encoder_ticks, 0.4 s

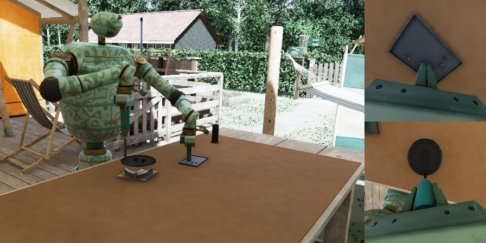R joints 78 41 -68 117 128 -131 88, 426 -170 225, 0 0 -100, 51 -86 0, 38. L joints 59 21 -67 71 86 -103 118, 532 145 15, 0 1 -100, 66 -75 0, 2. Torso joints 325. Base. Camera 1463 -1126 522, -60 78 -20, 79 61 3
2933,2518,1270,3376,3502,560,3051,38,2725,2282,1283,2852,3029,880,3386,2,325,0,0,2048

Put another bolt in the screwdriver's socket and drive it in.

2921,2518,1274,3373,3490,565,3042,28,2725,2282,1284,2850,3030,880,3386,0,324,0,0,2048
